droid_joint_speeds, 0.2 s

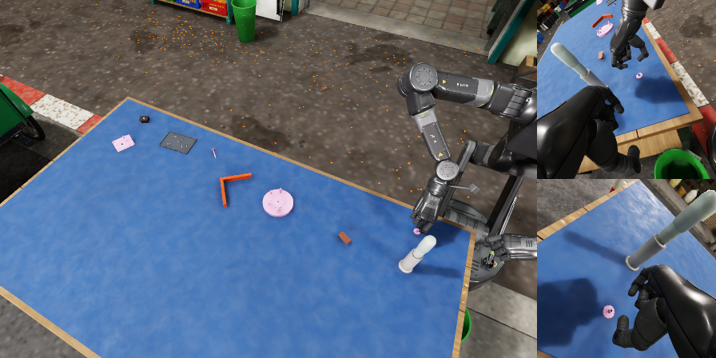R joints -51 112 24 127 32 -43 87, 414 -317 57, 0 0 -100, 100 1 0, 20, tips 16 23 107, 17 72 108, 6 43 74, -10 40 66, -21 39 60. L joints 79 15 -79 86 91 -62 -12, 444 -96 125, -16 -2 -99, -17 99 1, 36, tips 15 -11 113, 15 -83 114, 6 -43 74, -10 -40 66, -21 -39 59. Torso joints 251. Base. Camera 1131 -561 1065, -52 -27 -81, -45 89 -1

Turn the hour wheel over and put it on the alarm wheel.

[-0.45, 0.24, 0.03, -0.17, -0.54, 0.09, 0.59, 0.79, 0.000, 0.000, 0.000, 0.000, 0.000, 0.000, 0.000, 0.000, 0.000, 0.000, 0.000, 0.000, 0.000, 0.000, 0.000, -0.03, 0.00, -0.01, -0.02, 0.00, 0.02, -0.03, 0.62, 0.000, 0.000, 0.000, 0.000, 0.000, 0.000, 0.000, 0.000, 0.000, 0.000, 0.000, 0.000, 0.000, 0.000, 0.000, 0.013, 0.000, 0.000, 0.00]
